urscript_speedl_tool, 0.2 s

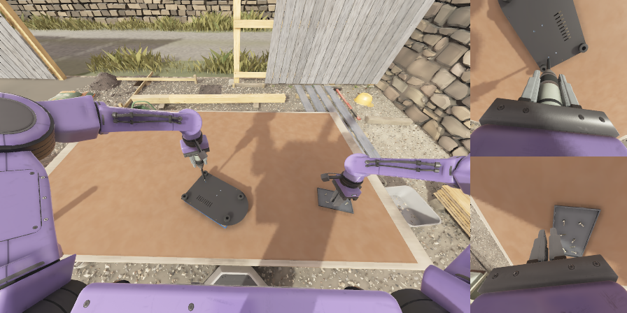R 428 648 287, 0 98 -19, 1 19 98, 10. L -148 529 409, 0 100 0, -95 0 -32, 35. Base. Camera 718, 0 77 64, 100 0 0

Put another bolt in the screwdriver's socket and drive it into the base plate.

speedl(in_tool([-0.022, 0.072, 0.088, -0.44, -0.52, 0.23]), a=5) # right
rq_move(228) # right
speedl(in_tool([0.000, 0.000, 0.000, 0.00, 0.00, 0.00]), a=5) # left
rq_move(228) # left
set_base([0.000, 0.000, 0.00])
